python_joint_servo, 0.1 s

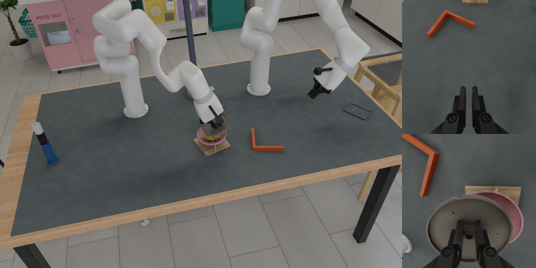R joints 161 -11 -122 131 11 35 15, 421 3 131, -4 31 -95, 23 -92 -31, 17. L joints 57 -26 -95 130 9 73 -117, 381 469 162, 1 -67 -74, -98 -13 12, 8. Camera 1552 -257 1082, -74 13 -66, 22 97 -6
right.servo_j([2.814, -0.199, -2.137, 2.278, 0.189, 0.602, 0.269])
right.gripper.move(0.017)
left.servo_j([1.001, -0.452, -1.660, 2.261, 0.164, 1.271, -2.042])
left.gripper.move(0.008)

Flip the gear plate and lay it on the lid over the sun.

right.servo_j([2.907, -0.259, -2.198, 2.209, -0.087, 0.710, 0.500])
right.gripper.move(0.000)
left.servo_j([1.045, -0.397, -1.742, 2.208, 0.098, 1.256, -1.967])
left.gripper.move(0.009)
